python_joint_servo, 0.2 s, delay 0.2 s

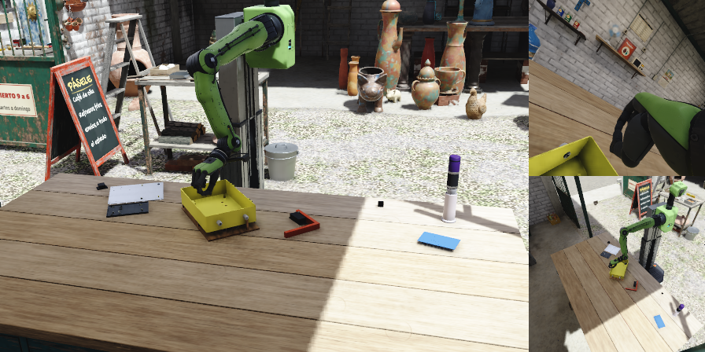R joints -65 71 86 -68 155, 63 -722 892, -8 -47 -88, -17 -86 48, 0, tips 18 41 105, 19 54 108, 7 45 66, -10 42 58. Torso joints 807. Base. Camera 852 -2143 1590, -35 86 -37, 93 36 -3
arm.servo_j([-1.139, 1.230, 1.502, -1.195, 2.708])
arm.gripper.move(0.000)
arm.move_thumb(0.018, 0.041, 0.105)
arm.move_index(0.019, 0.054, 0.108)
arm.move_middle(0.007, 0.045, 0.066)
arm.move_ring(-0.010, 0.042, 0.058)
torso.move(0.807)
base.move(0.000, 0.000, 0.000)

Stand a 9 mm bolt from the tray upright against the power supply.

arm.servo_j([-1.142, 1.220, 1.493, -1.190, 2.714])
arm.move_thumb(0.018, 0.043, 0.104)
arm.move_index(0.019, 0.052, 0.107)
arm.move_middle(0.006, 0.045, 0.066)
base.move(0.000, 0.000, -0.001)
